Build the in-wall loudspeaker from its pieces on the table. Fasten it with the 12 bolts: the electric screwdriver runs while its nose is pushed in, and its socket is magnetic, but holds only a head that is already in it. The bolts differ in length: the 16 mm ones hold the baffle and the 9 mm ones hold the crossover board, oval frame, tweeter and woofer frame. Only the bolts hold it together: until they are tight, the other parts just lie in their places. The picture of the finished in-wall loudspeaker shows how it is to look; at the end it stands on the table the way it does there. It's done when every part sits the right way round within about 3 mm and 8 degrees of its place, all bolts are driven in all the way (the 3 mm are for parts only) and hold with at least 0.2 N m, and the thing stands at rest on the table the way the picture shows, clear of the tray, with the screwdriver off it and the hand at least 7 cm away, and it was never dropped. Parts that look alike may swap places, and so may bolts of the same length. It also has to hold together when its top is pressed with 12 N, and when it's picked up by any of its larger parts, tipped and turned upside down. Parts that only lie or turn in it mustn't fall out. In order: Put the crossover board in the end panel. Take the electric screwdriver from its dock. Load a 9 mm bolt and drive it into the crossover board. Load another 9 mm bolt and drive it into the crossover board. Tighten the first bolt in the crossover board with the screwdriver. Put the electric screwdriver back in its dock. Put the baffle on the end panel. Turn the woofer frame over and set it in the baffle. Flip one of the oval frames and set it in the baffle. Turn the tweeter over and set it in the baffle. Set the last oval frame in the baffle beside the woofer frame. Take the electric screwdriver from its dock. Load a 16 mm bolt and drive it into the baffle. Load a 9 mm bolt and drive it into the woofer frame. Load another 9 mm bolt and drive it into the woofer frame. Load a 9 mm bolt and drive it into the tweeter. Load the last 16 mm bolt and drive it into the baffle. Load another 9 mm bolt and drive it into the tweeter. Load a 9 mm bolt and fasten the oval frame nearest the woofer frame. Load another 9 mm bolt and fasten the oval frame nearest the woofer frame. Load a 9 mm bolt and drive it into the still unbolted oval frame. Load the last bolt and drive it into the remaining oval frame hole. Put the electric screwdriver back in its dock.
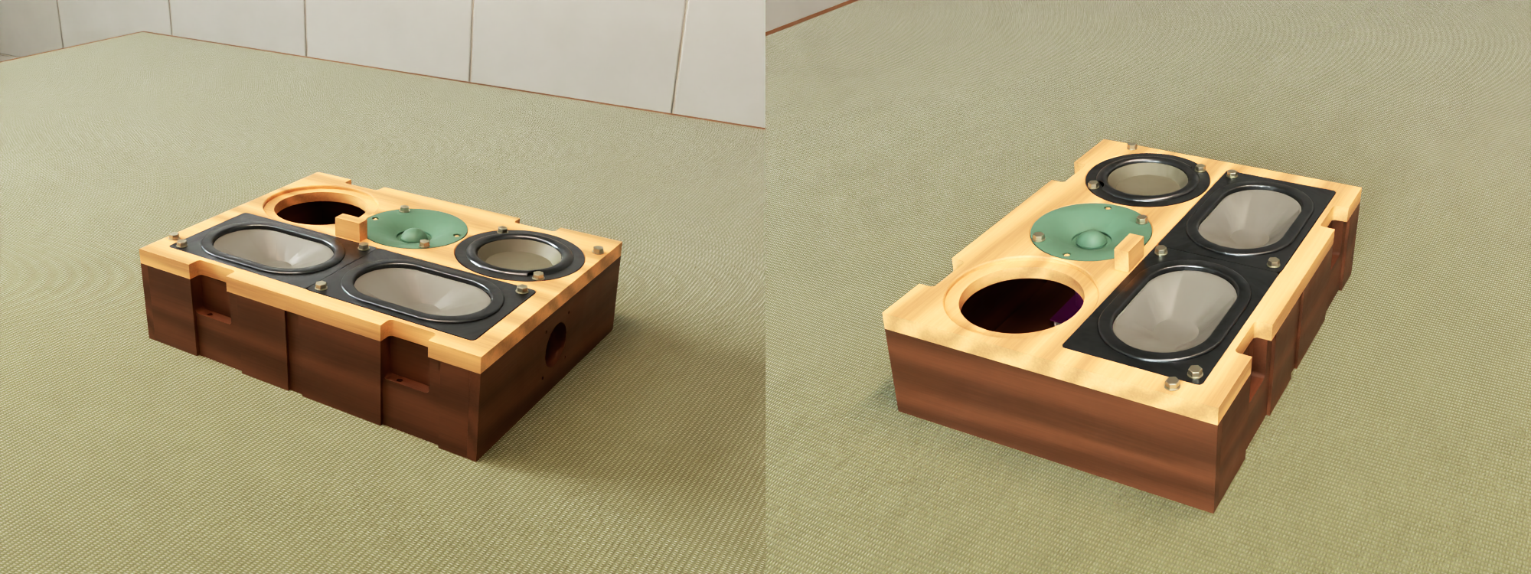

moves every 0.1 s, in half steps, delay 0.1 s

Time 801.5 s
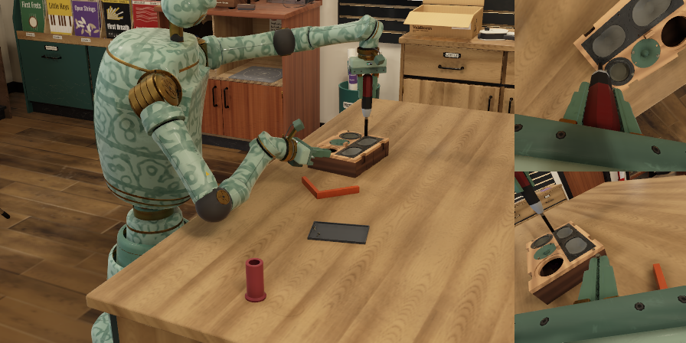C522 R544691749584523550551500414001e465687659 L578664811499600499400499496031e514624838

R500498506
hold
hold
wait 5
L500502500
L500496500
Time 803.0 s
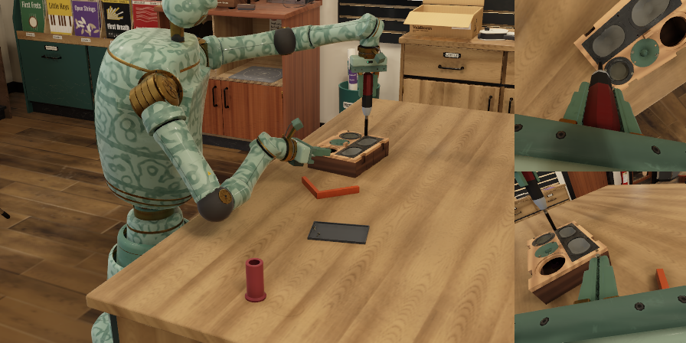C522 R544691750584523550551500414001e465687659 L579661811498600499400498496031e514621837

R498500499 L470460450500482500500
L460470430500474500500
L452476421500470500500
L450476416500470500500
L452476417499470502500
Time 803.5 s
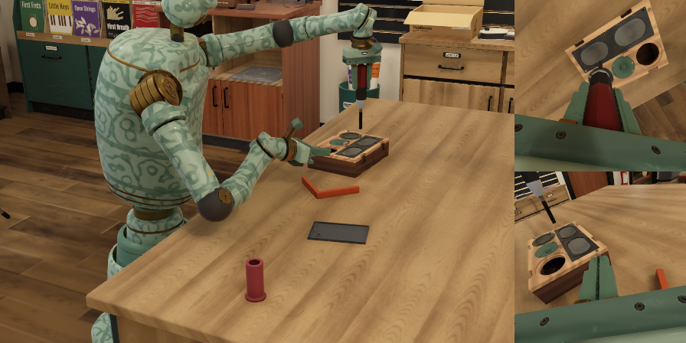C522 R544691750584522550551500414001e465687659 L569652795500600500403500476031e514615836

L452478415499470502500
L450480414500470500500
L450480414500470500500
L450480414497470501500
L449480413497470501500
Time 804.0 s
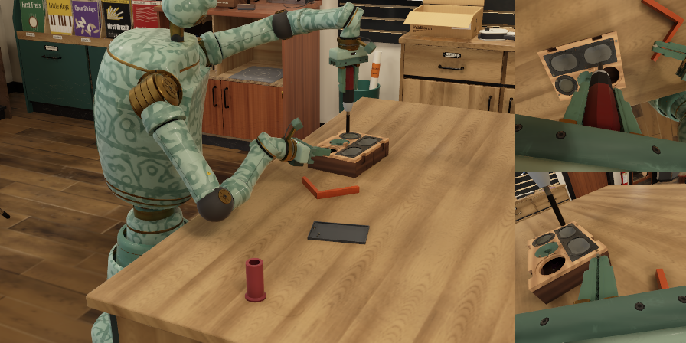C522 R544691750584522550551500414001e465687659 L558648774500600500412500453031e514608829

L450478414500470500500
L452478417500470500500
L454480422500472500500
L468494445500480500500
L482508471500488500500
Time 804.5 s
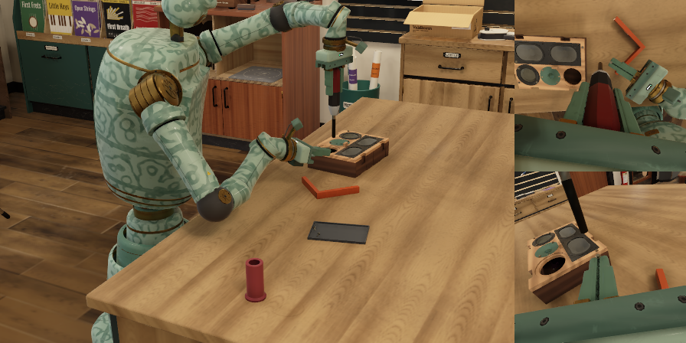C522 R544691750584522550551500414001e465687659 L545643749500600499430499429031e513598813

L494510487
L497504495
L497500497
hold
hold
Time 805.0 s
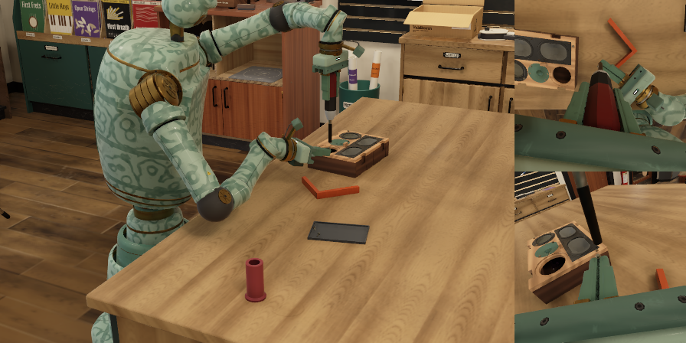C522 R544691750584522550551500414001e465687659 L543645747500600499432499426031e513599812

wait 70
L497498501
L495508503
L492516504
L494514504
R498498499 L497508503
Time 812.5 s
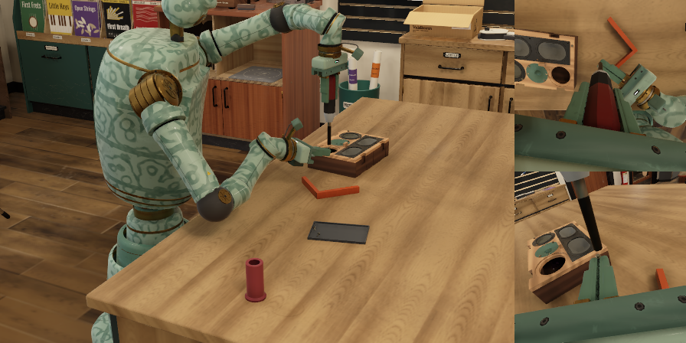C522 R544691750584523550551500414001e465687659 L543648747500600499432499427031e514600813

L497502501
L497500501
hold
L500498500500502500500
L498500499500510500500
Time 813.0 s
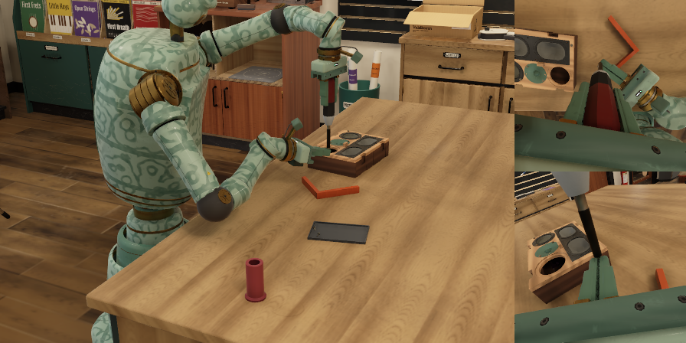C522 R544691750584523550551500414001e465687659 L542649747500600499432499427031e514601814

L498500499501522498500
L500500500501540498500
L500498500500552500500
L499498502498556499500
L499500502498558499500
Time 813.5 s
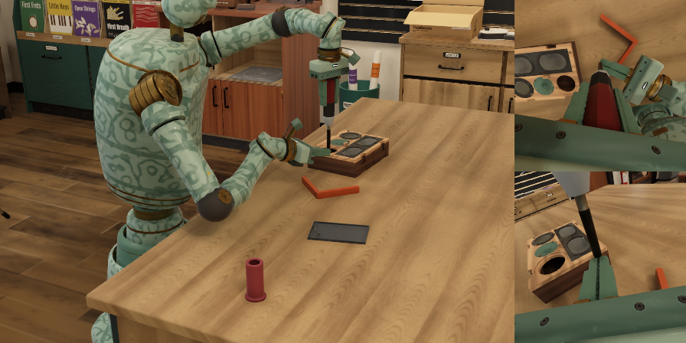C522 R544691750584523550551500414001e465687659 L542650748499600500412499452031e516605814

L497500501501558498500
L496498499501558498500
L497498497501558498500
L499498497500558500500
L501498498500558500500
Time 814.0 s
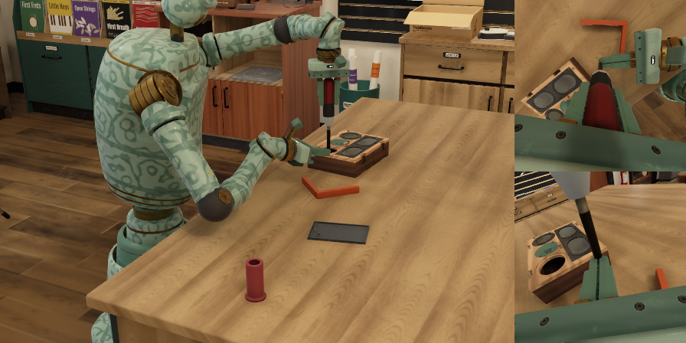C522 R544691750584523550551500414001e465687659 L542650749499600500400499505031e517611813

L500498500498558499500
L499498502498558499500
L497498503498556499500
L497498501500558500500
L496498499500558500500
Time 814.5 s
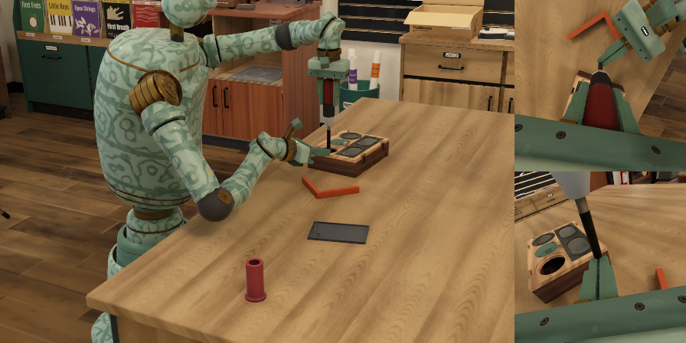C522 R544691750584523550551500414001e465687659 L543650750499600500417499556031e518616813

L496498499500558500500e504528493
L498498499500558500500
L500498500500558500500e501510498
L498496499500552500500
L496494501500532500500
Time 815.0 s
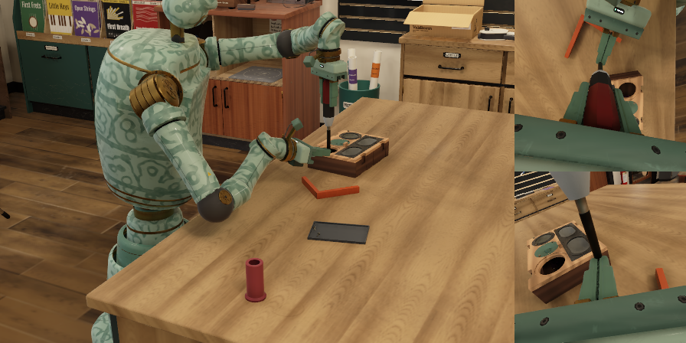C522 R544691750584523550551500414001e465688659 L544650750499600501453499588031e519620812

hold
hold
L498494499
L498494499
hold
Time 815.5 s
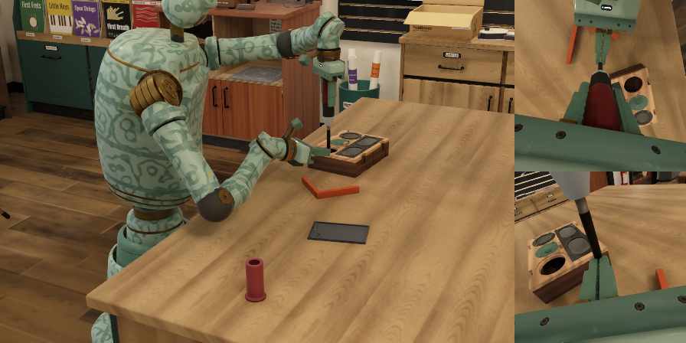C522 R544691750584522550551500414001e465688659 L544650750499600501466499594031e519620811

hold
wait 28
R499500502500500500514
R499500502500500500508
hold
R498498499
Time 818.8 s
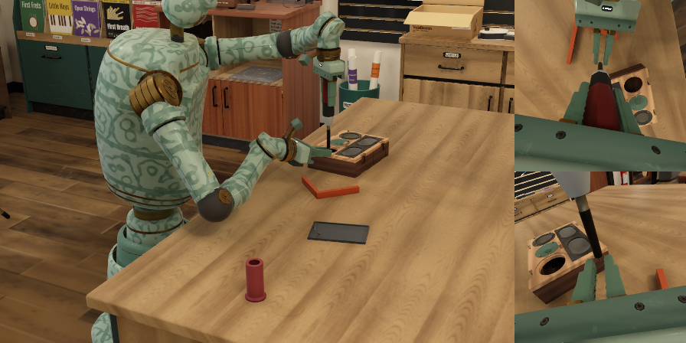C522 R544691750584522550551500414009e465688659 L544650750499600501466499594031e519620811

hold
R494498498 L501486503500496500500
R489496494 L508474509500490500500
R484494491 L522478524500476500500
R480492491 L537496540498460499500
R478492491 L549506550498448499500
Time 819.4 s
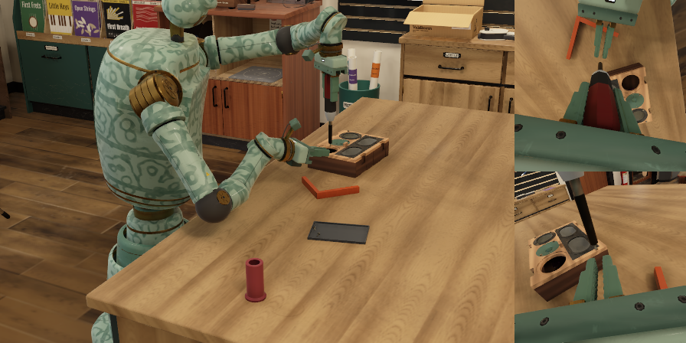C522 R542691749584522550551500414009e464688658 L546647752499600501458498591031e518617813

R478492489500500500503 L553510551500444500500
R484488480515508513503 L551508550500446500500
R492482468534516532488 L552508553501446498500
R496476461548522545500e482508503 L554508554501444498500
R497476459553526551500 L553508551500446500500
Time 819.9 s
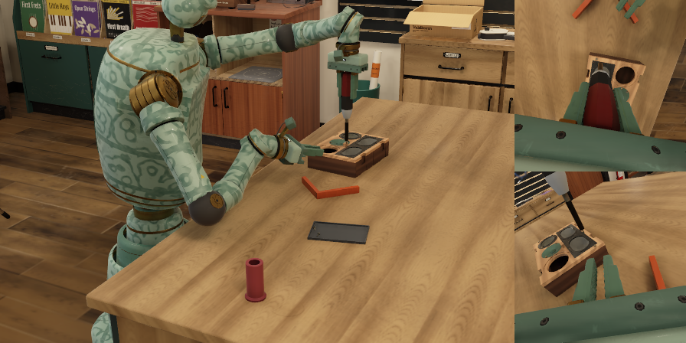C522 R538687743583528548543522412000e459689655 L561650767499600500416499555031e518617820

R495474456555530552500 L553508551500446500500
R495474456553534551500 L553510551501446498500
R496472454551536550500 L551512550503446499500
R496472454551538550500 L546516547500448500500
R494472454549542548500 L532522532500464500500
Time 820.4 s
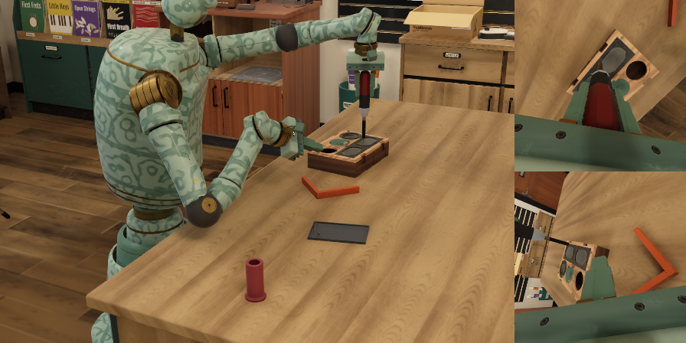C522 R537679732579545541495573432000e459691658 L575654780499600499400499507031e518617819

R494474456548544547500 L512528515
R496472454548548547500 L501522503
R496472454546550547500 L498510499
R494472454544552546500
R494472454542552545500 L498498499
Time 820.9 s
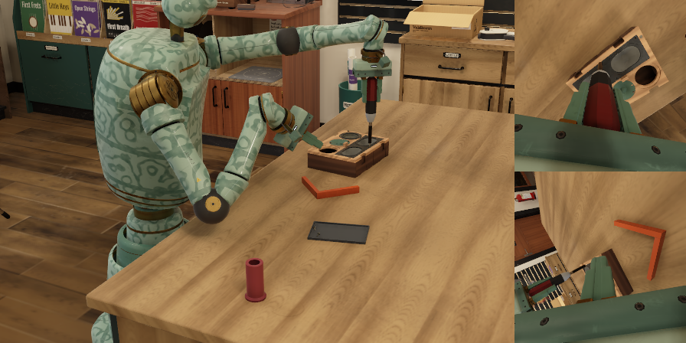C522 R536671720571562533440578483000e466688661 L578660783499600499400499496031e518620819

R495478452540554545500
R496488448538558544500
R495496446535560541500e512454451
R493502445533564540500
R493504445532564538500
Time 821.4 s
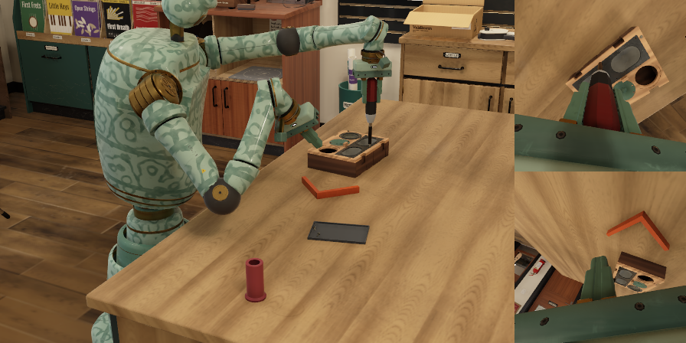C522 R537667707560576525422549538000e470679652 L578660783499600499400499496031e518620819

R494506443530566537500e494452448 L498496499
R493506445529568535500
R491504444529568535500
R491504444525568533500e489450456
R490504446521572532500
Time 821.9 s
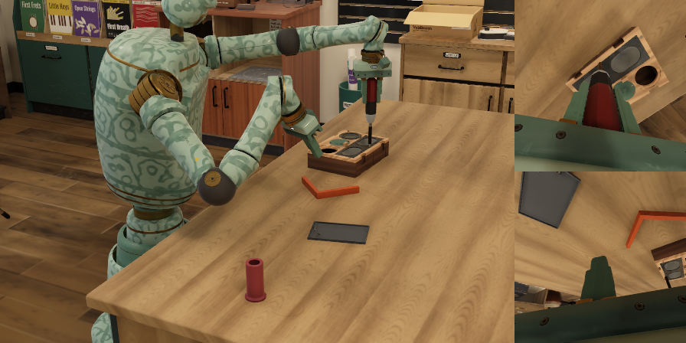C522 R536670688542590515459504591000e468663636 L578660783499600499400499496031e518620819

R491508451518574529500
R491516457516574528500e491464476
R493528464515574526500
R494538473511576525500
R493546477507578523500e501488496
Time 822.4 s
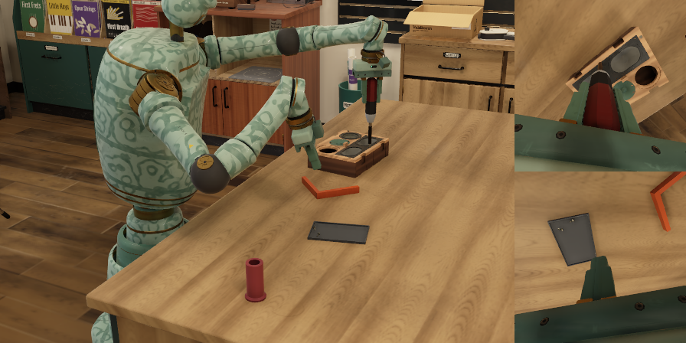C522 R533676675524597507528486595000e466654629 L578660783499600499400499496031e518620819

R494548479507576523500
R494550481506578521500
R494548481501578517500
R492550480497580516500e507500504
R491548482497578516500
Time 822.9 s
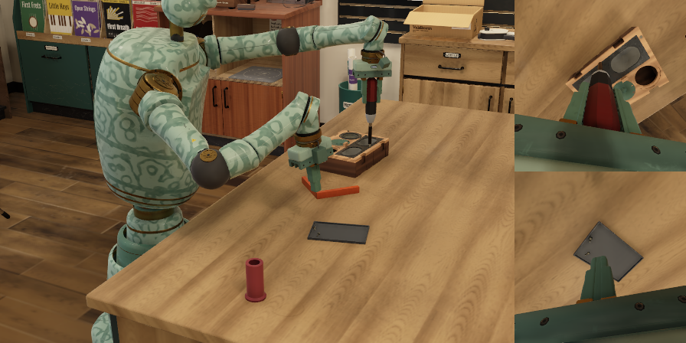C522 R530689669508600501582493557000e467652629 L578660783499600499400499496031e518620819

R492552487498564512500
R495556490497542508500
R496552492499520504500
R496544499
R497528501
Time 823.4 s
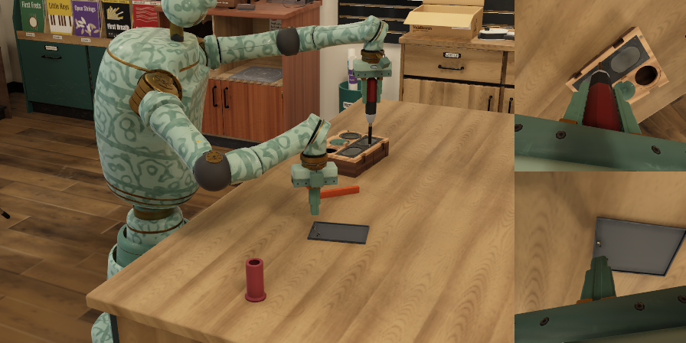C522 R527704665497600497599504511000e467656632 L578660783499600499400499496031e518620819

R499512502
R500504500
R498500499
hold
hold
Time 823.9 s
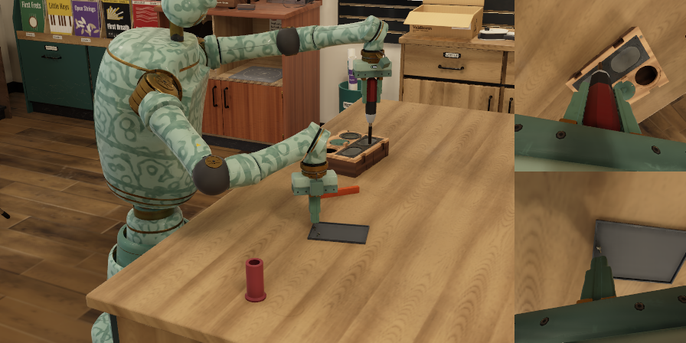C522 R527708665497600497599503512000e467657632 L578660783499600499400499496031e518620819

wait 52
R497500503 L497496503
R495506509504502501500 L495498509
R493512515506504500500e496516505 L496500511
R492512516506504500500 L497500508
R494512513506502500500 L499500504
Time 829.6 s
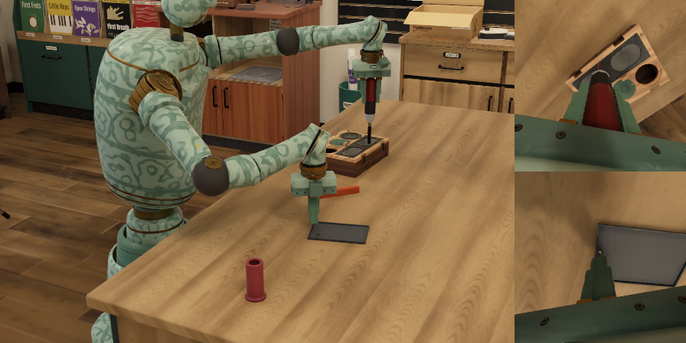C522 R527709667497600500599503510000e467659632 L577660784499600499400499496031e518620820

R496512507 L497498501
R497512501
R500510500 L498498499
R502508501
R506504500 L498498499
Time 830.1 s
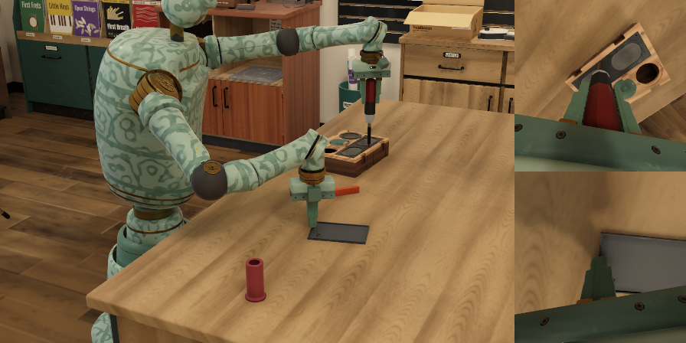C522 R526713669496600503599503510000e466661633 L577661785499600499400499496031e518621821

R510502501 L498498499
R514502502 L498500499
R515502501
R515502501 L500500500
R510498501
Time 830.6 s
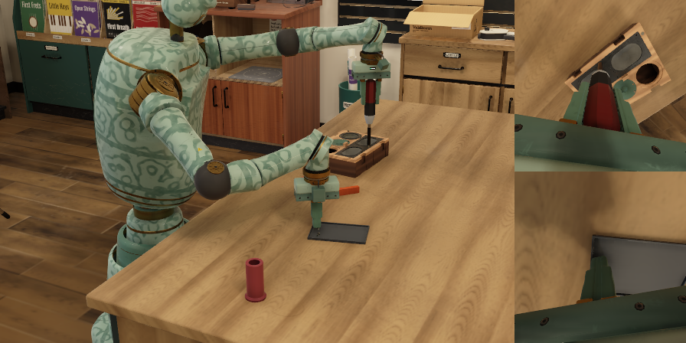C522 R530713669496600503599503510000e469661635 L577662785499600499400499496031e518621821

R504492501 L498498499
R501486498498500499514
R497480491496500499507
R494480485494500500500
R494482485494500500496
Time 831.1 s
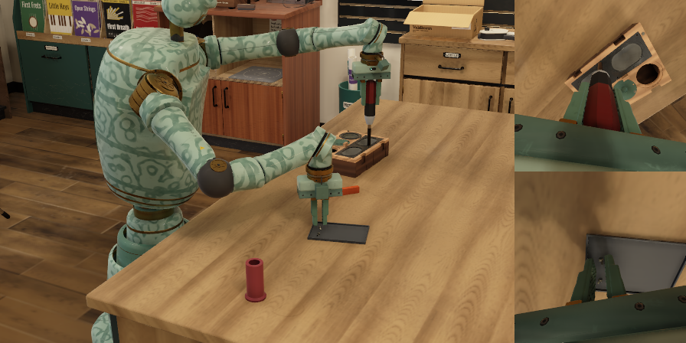C522 R530710668497600501599503510004e469659634 L577662785499600499400499496031e518621821

R496484488494500498500
hold
hold
hold
hold
hold
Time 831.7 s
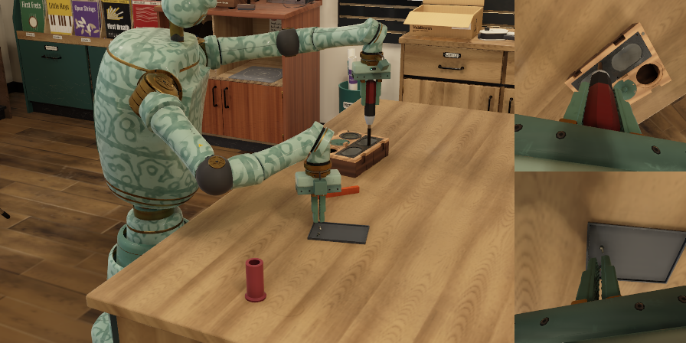C522 R530708666497600497600503509005e469658633 L577662785499600499400499496031e518621821

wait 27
R500500500
R503508499500504500500
R504520499499506502500
R504522499
R502518501500502500500
R499512502
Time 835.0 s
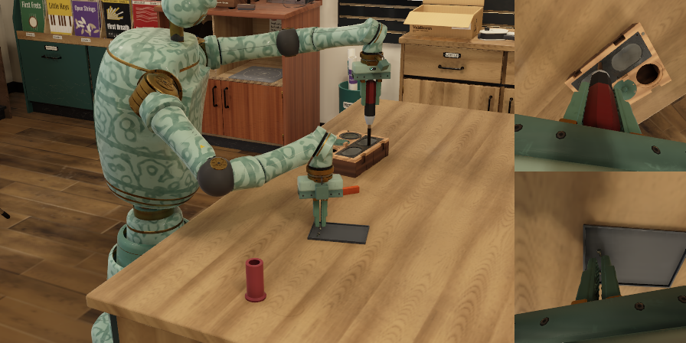C522 R531711666496600497600504507005e470659635 L577662785499600499400499496031e518621821

R497508501
R498508499
R498508499
R498506499
hold
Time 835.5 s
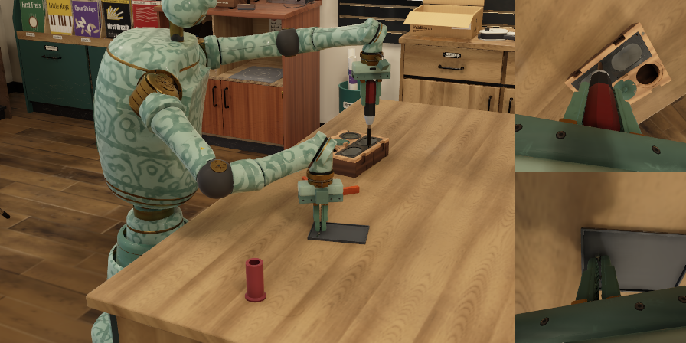C522 R531714666496600497600504506005e469661635 L577662785499600499400499496031e518621821

R498498499500500500504
R498498499500500500504
hold
hold
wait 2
R500500500500500500503
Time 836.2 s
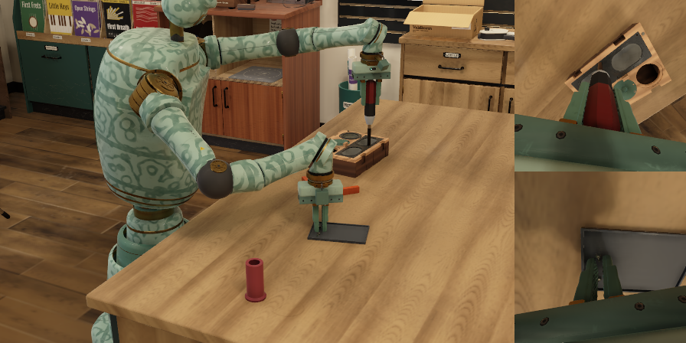C522 R531714666496600497600504506009e469661635 L577662785499600499400499496031e518621821

R500500500500500500503
R499498502501500498495
hold
R498498499
hold
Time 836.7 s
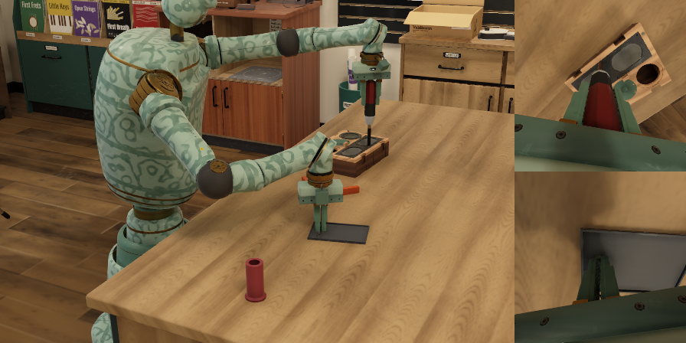C522 R531714666497600498600503506004e469661635 L577662785499600499400499496031e518621821

hold
R498500499500500500495
hold
hold
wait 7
R499484502 L498500499
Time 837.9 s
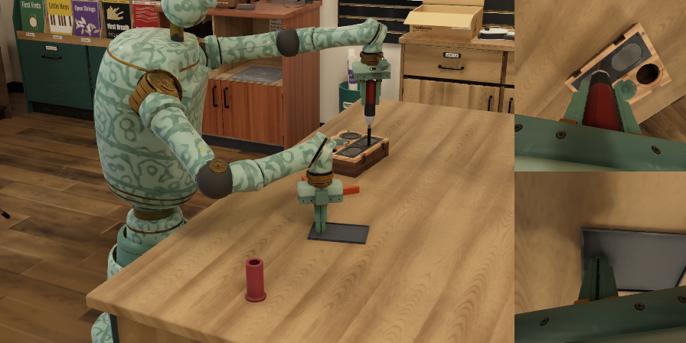C522 R531714666497600498600503506001e469661635 L577662785499600499400499496031e518621821

R499462502 L497506501
R500448506498494499500 L497508501
R500450513501486498500e509484497 L499512502
R503464522502466494500 L500514500
R507480530504440489500 L500512500
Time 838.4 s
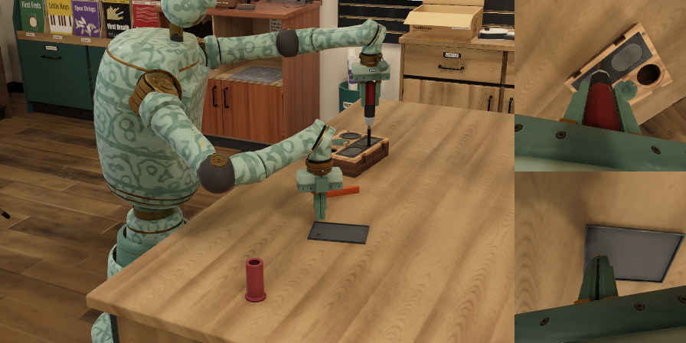C522 R531705667498600497599502511001e470657634 L577663785499600499400499496031e518622822

R507490536503424484500
R507494542504420482500e487530508
R508494545500420481500
R509496543496420480500
R509496543493422477500 L500510500
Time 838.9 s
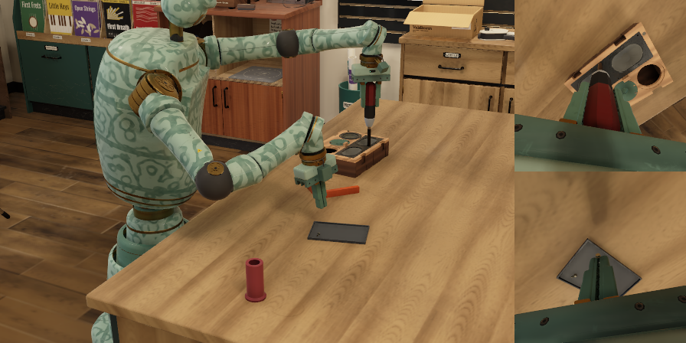C522 R535702677513599503570489570001e468662636 L577664785499600499400499496031e518622821

R508494547493422477500e489530513
R506492544489422475500
R507494542486424472500
R507494542482426471500 L499510502
R508492545483424469500
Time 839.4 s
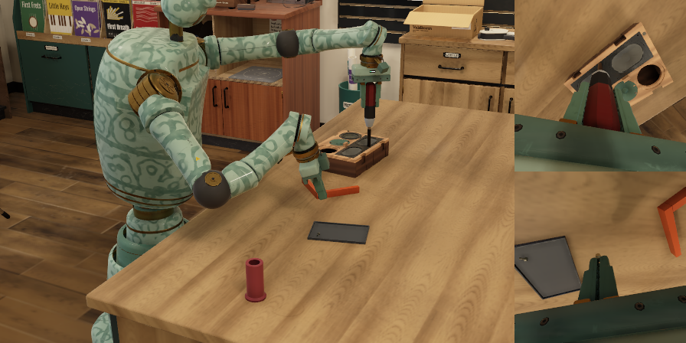C522 R539700691532594510496490599001e466670639 L577664785499600500400499496031e518622821

R508492545479426468500
R507494542475430467500e494522513 L500510500
R506494544473430466500
R506492544473432466500
R506492544470434463500
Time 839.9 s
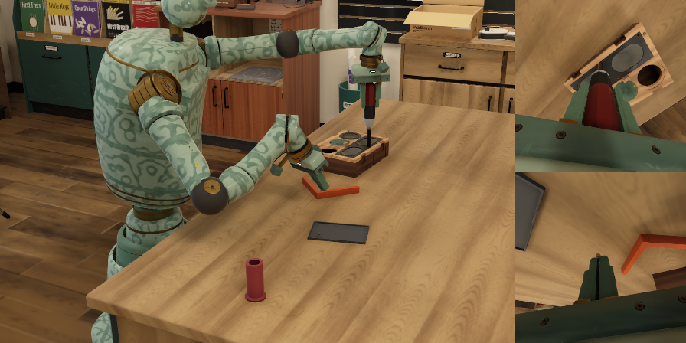C522 R541697705550584519436522574001e464675642 L577664785499600499400499496031e518623821

R506492544467436460500
R507492542464438461500
R507492542463438460500 L498510499
R507492542461440458500
R505492542459442457500
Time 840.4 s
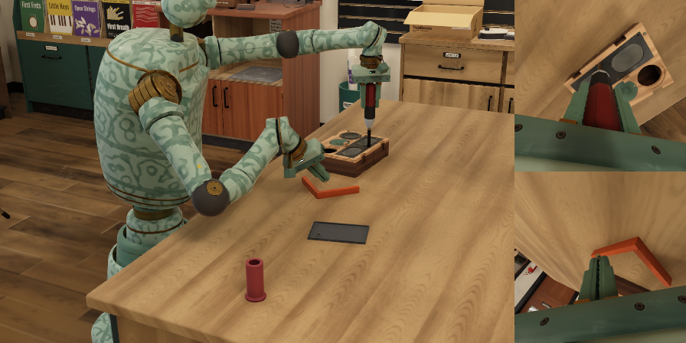C522 R542695718565570528425564516001e465676644 L577664785499600500400499496031e518623822

R505492542458446455500 L500510500
R505490542458448455500
R505490544454450453500
R506490544452452453500
R506490544451456452500
